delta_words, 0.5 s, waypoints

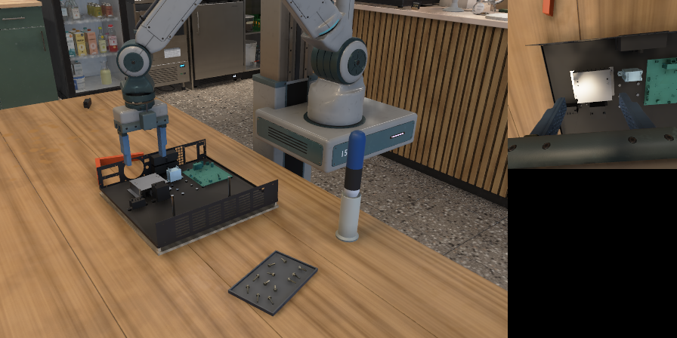R -251 432 970, 0 100 -1, 79 1 61, 76. Base. Camera 1304, 0 43 90, 100 0 0

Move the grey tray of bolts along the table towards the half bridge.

R right 7 near 9 ccw 2 open 4 B500500500
